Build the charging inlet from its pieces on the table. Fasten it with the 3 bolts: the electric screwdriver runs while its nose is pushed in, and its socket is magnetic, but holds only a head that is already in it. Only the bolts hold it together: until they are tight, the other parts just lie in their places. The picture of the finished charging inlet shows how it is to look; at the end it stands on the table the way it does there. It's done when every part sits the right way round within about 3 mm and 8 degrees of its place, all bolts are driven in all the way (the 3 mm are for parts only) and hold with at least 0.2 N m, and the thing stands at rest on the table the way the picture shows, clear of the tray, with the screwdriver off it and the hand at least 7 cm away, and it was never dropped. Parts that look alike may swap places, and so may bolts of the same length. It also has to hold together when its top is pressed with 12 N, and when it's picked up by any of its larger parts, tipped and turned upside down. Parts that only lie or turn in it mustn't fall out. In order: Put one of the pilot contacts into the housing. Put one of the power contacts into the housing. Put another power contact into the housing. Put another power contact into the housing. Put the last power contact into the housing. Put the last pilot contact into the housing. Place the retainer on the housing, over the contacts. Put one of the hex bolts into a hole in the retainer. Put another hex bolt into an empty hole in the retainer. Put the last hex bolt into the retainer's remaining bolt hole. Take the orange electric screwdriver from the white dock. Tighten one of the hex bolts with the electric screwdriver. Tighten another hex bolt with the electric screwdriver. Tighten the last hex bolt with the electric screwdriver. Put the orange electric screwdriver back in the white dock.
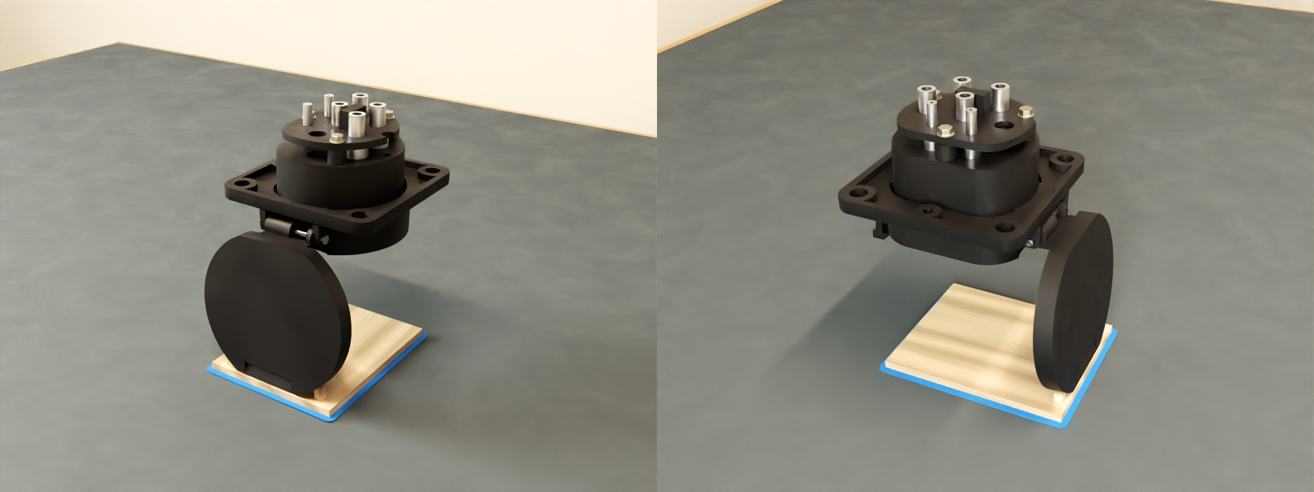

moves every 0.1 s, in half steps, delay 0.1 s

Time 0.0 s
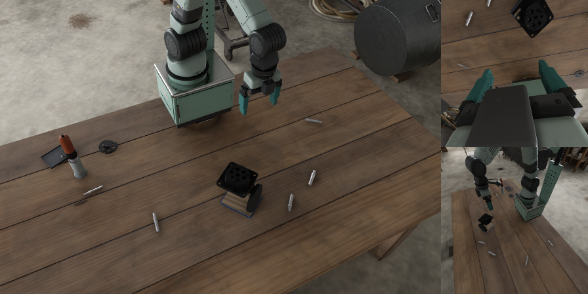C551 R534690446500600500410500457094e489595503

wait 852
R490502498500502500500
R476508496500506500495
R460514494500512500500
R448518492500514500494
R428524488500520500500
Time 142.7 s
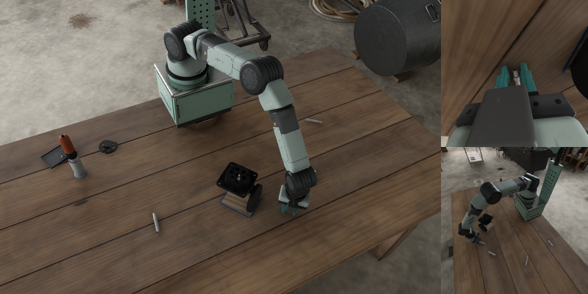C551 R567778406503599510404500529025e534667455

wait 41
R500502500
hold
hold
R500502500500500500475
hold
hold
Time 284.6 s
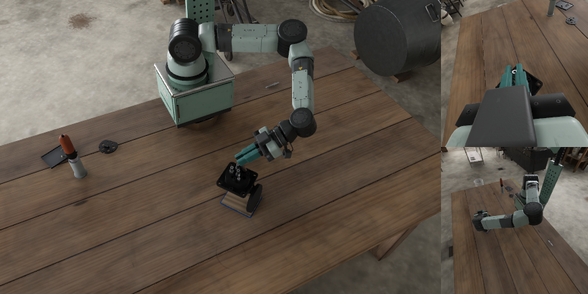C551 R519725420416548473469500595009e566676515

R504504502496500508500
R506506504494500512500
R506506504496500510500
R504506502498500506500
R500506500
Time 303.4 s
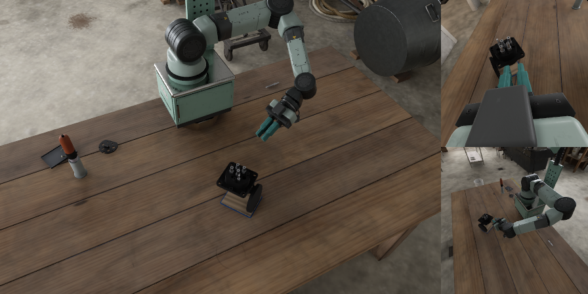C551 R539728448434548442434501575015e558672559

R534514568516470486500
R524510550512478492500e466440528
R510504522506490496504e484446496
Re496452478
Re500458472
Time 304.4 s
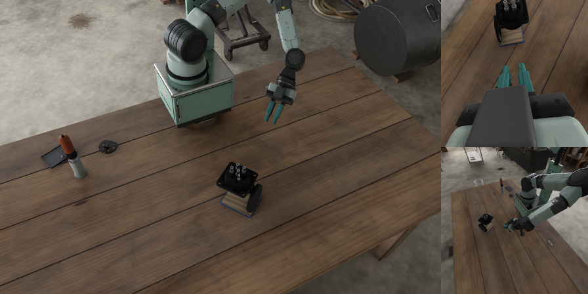C551 R550732470464567434412500548019e542644570

R532508572520466494500e452432496
R532508572520466494500e456428480
R528508570520468496496e462432470
R522506552516476498500e474446464
R510502522e490462460
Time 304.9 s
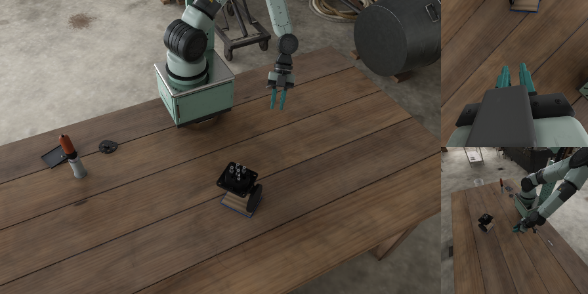C551 R559735491490581442401500516022e530627568

Re500472458
R500500500e502476458
Re502476456
Re502478454
Re502478454
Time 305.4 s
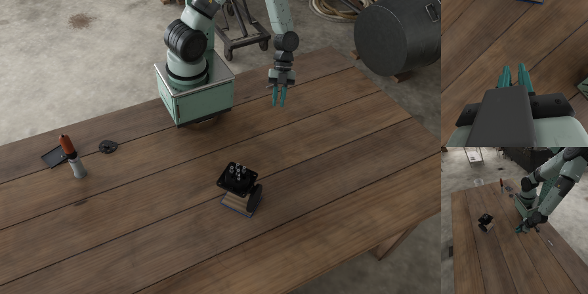C551 R560735494493583444401499512018e529619557

Re502480452
Re502480448
Re502482446
Re502484444
R502500506502496498500e500486448
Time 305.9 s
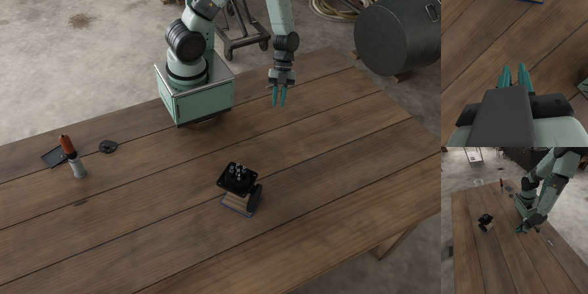C551 R560735494493583444401499512018e530614544

R514502530508484498500
R524502556516472500500
R528504568518466500500
R526506568518466502504e488488484
R524506570518464502500e492490476
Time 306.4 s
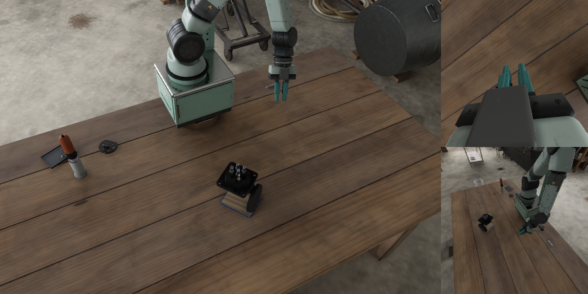C551 R564735503502587451400500495018e528611538

R522506566516464502500
R520504566516464504497
R518504564514464506500
R516504560514462506500
R514506560512462506500
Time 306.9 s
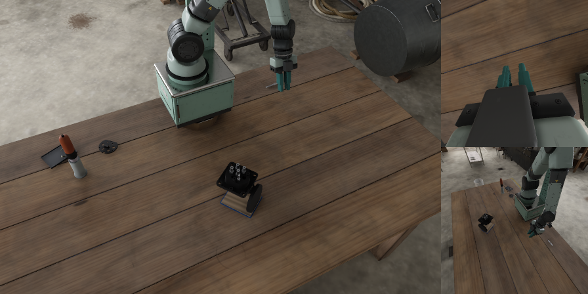C551 R570737520512593467407499464019e526609534

R512504556510462506500
R510504556510462506500
R510504552510464506500
R510504552508464506504
R512504552508462508500
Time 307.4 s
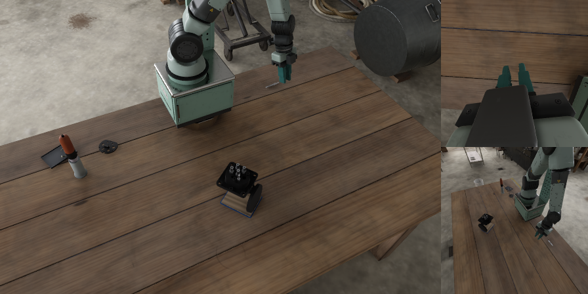C551 R573738535516597481425500434019e527609531

R510504550506462508500
R508504548506462508500
R506506548506462506500
R506506544504462506500
R504506542504462508500
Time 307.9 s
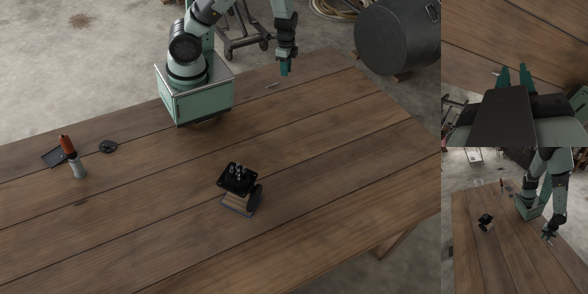C551 R575739547515598491449499414023e531612527

R504506542504462508503
R504506542502462506500
R504506544502460506500
R504506544502462508495e528528486
R506506544500462508500
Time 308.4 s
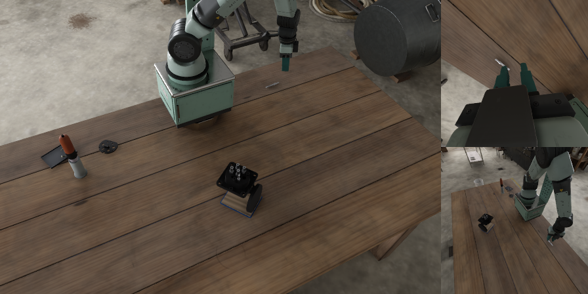C551 R576741559510599498485500401026e537617525

R506506544500462508500
R504506544500460508500
R504508542500462508500
R502516540498462506500
R502530538498462506500
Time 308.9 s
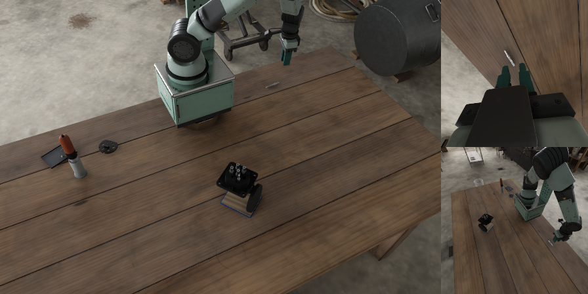C551 R578742571503600501520500402021e544625523

R500556534498468506500
R500580528498474504500
R496586518498484502500e538564526
R498572506500494500500
R498552500
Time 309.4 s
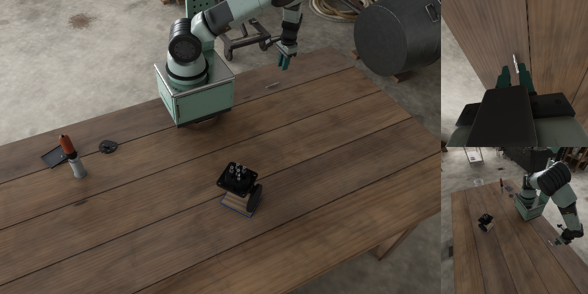C551 R577757578498600499545500410021e554639530

R500532500
R500514500
R500504498500500500500
hold
hold
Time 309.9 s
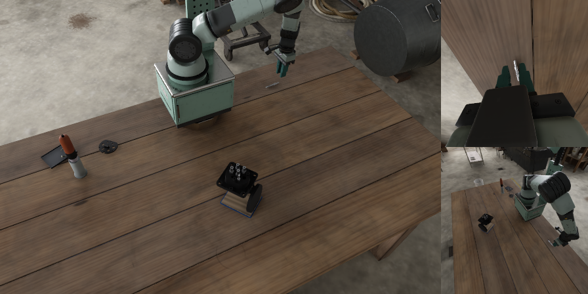C551 R577765578498600499545500411021e557644532

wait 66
R500508500
R498516498
R496532498
R494546498
R496548498
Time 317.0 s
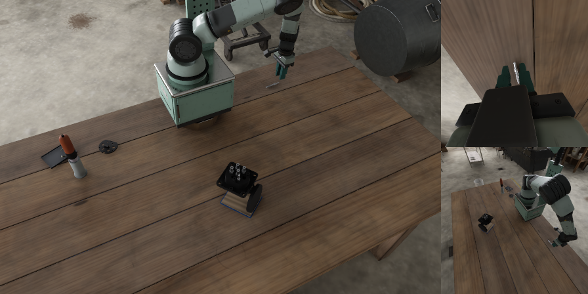C551 R577770578498600499545500411021e557646533

R498542500
R500530498
R498522500
R500510500
hold
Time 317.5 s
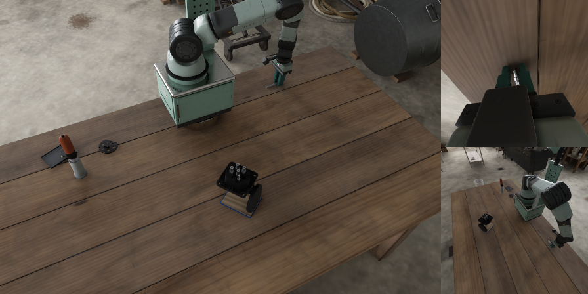C551 R576779578498600499545500411021e560652536

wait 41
R500502500
R500504500
hold
R500504500500500500479
hold
hold
hold
hold
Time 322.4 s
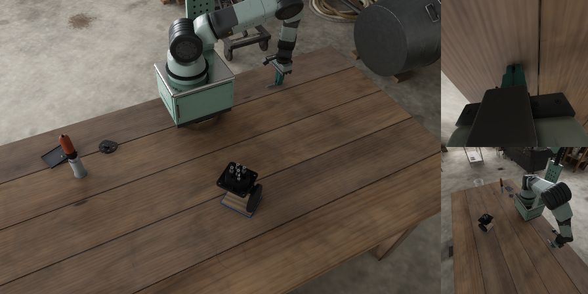C551 R576779578498600499545500411005e560653536

hold
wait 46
R502498498
R502488498
R500468496
R498444494
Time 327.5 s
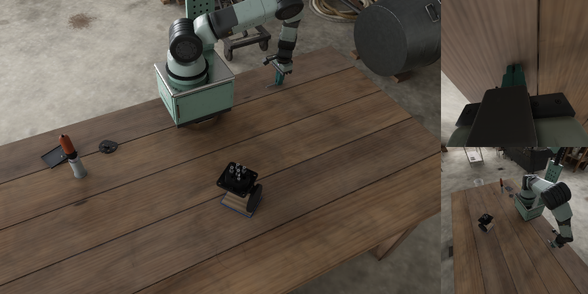C551 R576778578498600499545500411005e559652536

R498426482
R496418466
R490422444502498498500
R486432424e462434428
R482446410502498498500
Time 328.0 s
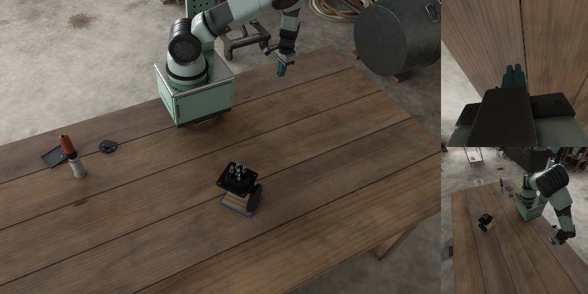C551 R575760570499600499545500411005e553637526

R480456402500498498500
R478464400502498496500
R478466398
R478470400502498496500
R478472398502498496500
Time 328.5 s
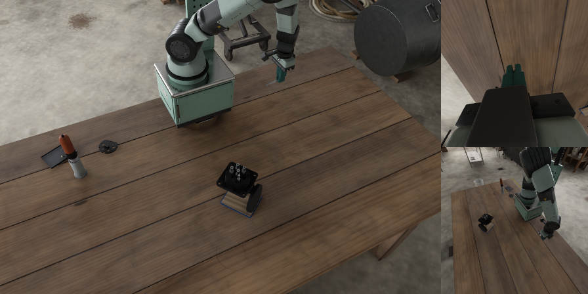C551 R570748545502600502547500412005e541622508

R474474396502496494500
R470474394502496494500e432470428
R468474396504496494500
R468472394504498494500
R468474398504496492500
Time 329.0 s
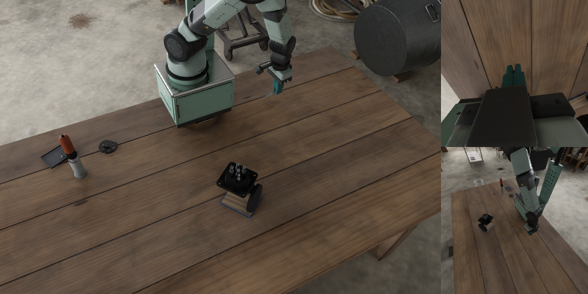C551 R563741518508600505550500413005e523613489

R464478400504496492500
R464480400506496492500
R462478400506496490500
R462476400506496490500
R460474404508496488500
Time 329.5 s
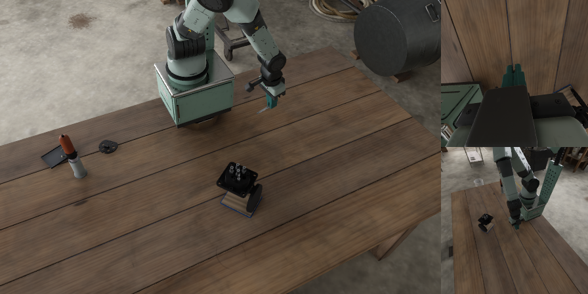C551 R555735494514599509552500415005e499611472

R460474402508496486500
R456472398510496484500e350552436
R456476402512496484500
R454478400514496480500
R456478404514496478500
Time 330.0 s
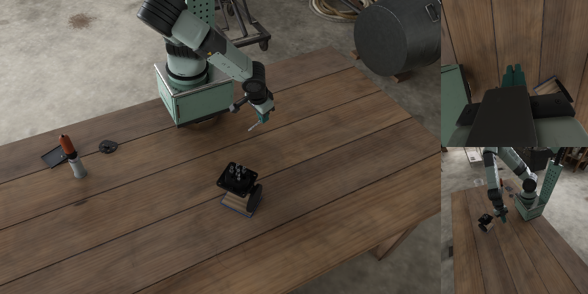C551 R543728467527594519556501417005e463621456

R452476406516496476500
R448476410518496474500
R444478410520496472500
R446478414522496470500
R448476416522496470500
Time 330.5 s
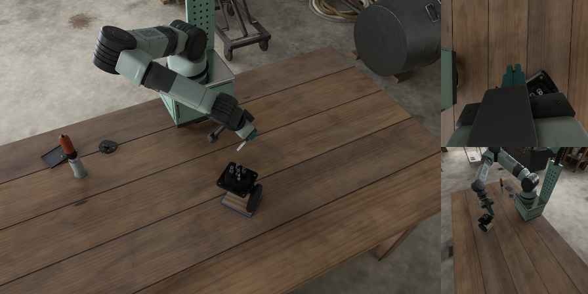C551 R530721442546582534559500419005e431647450

R448476416524498470500
R450480418524498470500
R462494432524496470500e492596486
R482510458522498472500
R502528484520498476500
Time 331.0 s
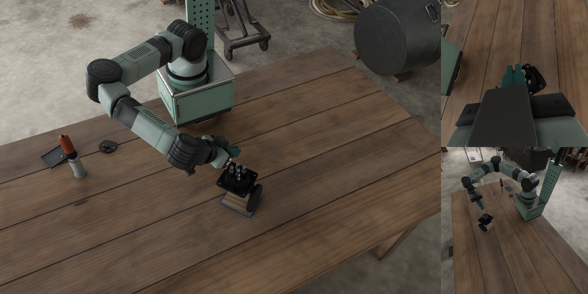C551 R517716421565557550561500421005e421672448

R520542506514500482500
R526542516510500488500
R520532514506500492500
R510520510
R504508504
